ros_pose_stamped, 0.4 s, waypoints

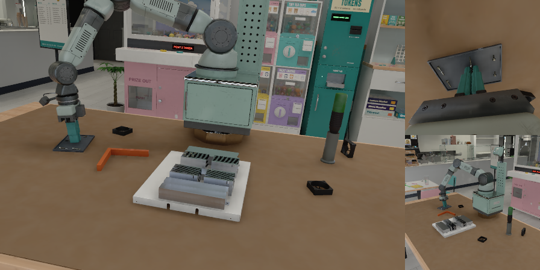R 255 -461 17, -2 11 -99, -98 -21 0, 6. Camera 1210 152 428, -93 -17 -33, -20 98 7
pose: {position: {x: 0.2546, y: -0.4612, z: 0.0165}, orientation: {x: -0.776, y: 0.627, z: 0.045, w: 0.037}}
gripper: {position: 0.0062}

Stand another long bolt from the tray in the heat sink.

pose: {position: {x: 0.2609, y: -0.4360, z: 0.0446}, orientation: {x: -0.780, y: 0.622, z: 0.049, w: 0.040}}
gripper: {position: 0.0034}
